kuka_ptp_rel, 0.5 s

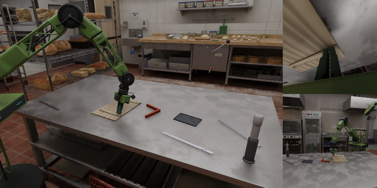R joints -9 53 97 -13 48 159, 841 79 16, -25 -21 -94, 64 -77 0, 5. Torso joints 622. Base. Camera 972 -1020 601, 2 93 -38, 100 -3 -3

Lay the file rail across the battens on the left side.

PTP_REL {A1 0.01, A2 -0.05, A3 0.02, A4 0.00, A5 0.03, A6 -0.01}
GRIP(12.0)
